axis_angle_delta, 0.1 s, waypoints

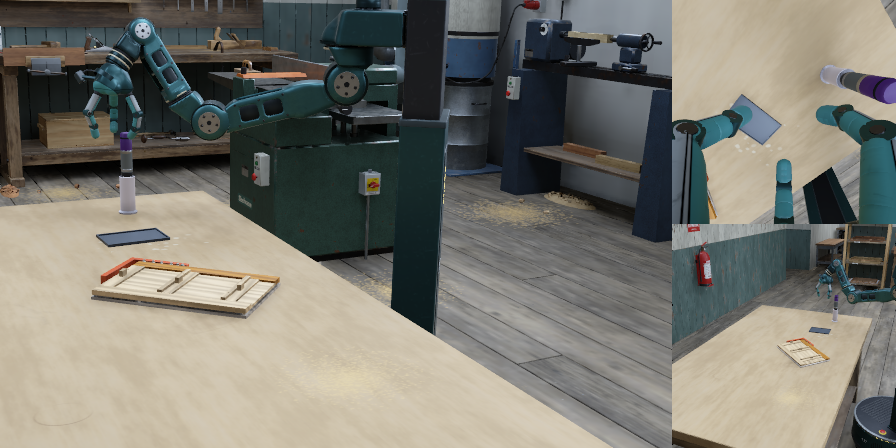R 618 151 237, 5 -3 -100, -62 -78 0, 76, tips 0 -46 153, 40 23 153, -40 23 152. Base. Camera -239 2198 593, 14 -96 -26, -99 -16 3

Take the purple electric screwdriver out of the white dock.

position: 0.1 -2.7 0.2; rotation: 0.12 0.17 -0.98 3.5; gripper: 7.5; thumb: 0.0 0.0 0.0; index: 0.0 0.0 0.0; middle: 0.0 0.0 0.0
